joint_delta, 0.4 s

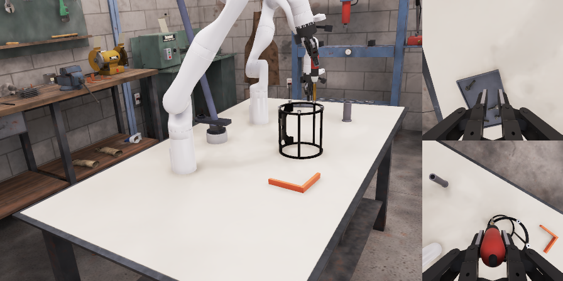R joints 25 34 -55 64 38 83 137, 430 104 368, 24 14 -96, 50 -86 0, 31. L joints -93 39 -34 113 35 38 38, 201 704 60, 0 0 -100, -4 -100 0, 18. Camera 917 -1345 588, -54 77 -34, 83 55 -8

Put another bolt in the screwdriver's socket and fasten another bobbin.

R497504501511500491497471 L477504473502522511529500
